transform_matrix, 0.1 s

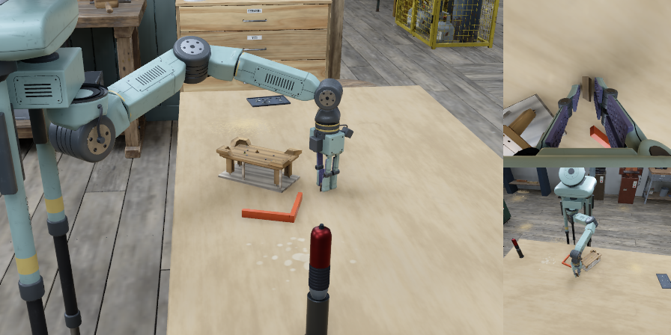R 816 181 23, 0 0 -100, 50 -86 0, 24. Base. Camera 518 -1359 760, 6 91 -41, 100 -7 0
matrix: 0.863 0.505 0.004 0.816 0.505 -0.863 -0.001 0.181 0.002 0.003 -1.000 0.023; gripper: 0.024
base: 0.000 0.000 0.000

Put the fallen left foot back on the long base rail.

matrix: 0.863 0.505 0.004 0.816 0.505 -0.863 -0.002 0.181 0.003 0.003 -1.000 0.023; gripper: 0.014
